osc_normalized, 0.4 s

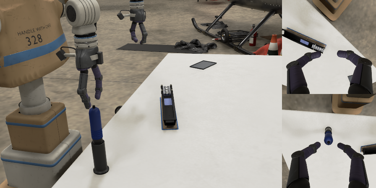R 422 -292 233, -1 1 -100, -1 100 1, 46, tips 0 -32 146, 0 31 146. L 392 257 261, 0 -1 -100, -67 74 0, 40, tips 0 28 130, 0 -28 131. Base. Camera 795 -1020 558, -28 89 -37, 96 28 -6

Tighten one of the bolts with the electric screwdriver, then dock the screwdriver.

[0.001, -0.001, -0.020, 0.000, 0.000, 0.000, 0.26, 0.000, 0.000, 0.000, 0.000, 0.000, 0.000, 0.000, 0.000, 0.000, 0.000, 0.000, 0.000, 0.37, 0.000, 0.000, 0.000, 0.000, 0.000, 0.000, 0.000, 0.000, 0.000]
